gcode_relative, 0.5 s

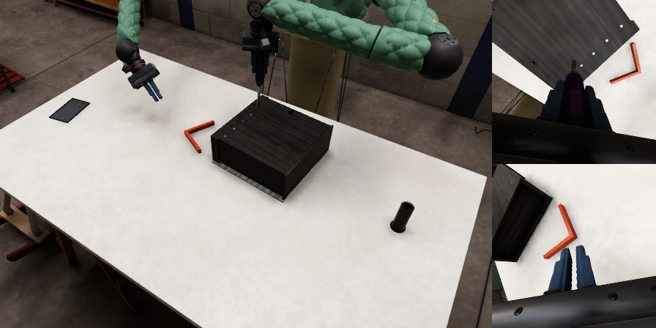R 690 -313 896, 18 75 -63, 69 -56 -47, 8. L 585 82 1096, 0 0 -100, 43 -90 1, 27. Base. Camera 1524 629 1758, -59 -38 -71, -54 84 0

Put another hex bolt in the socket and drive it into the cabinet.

T1 G91 G1 X22.0 Y-84.6 Z-12.5 A-6.9 B22.4 C-20.4 S9.0
T2 G91 G1 X-39.2 Y104.4 Z-11.3 A0.0 B0.0 C0.0 S17.5
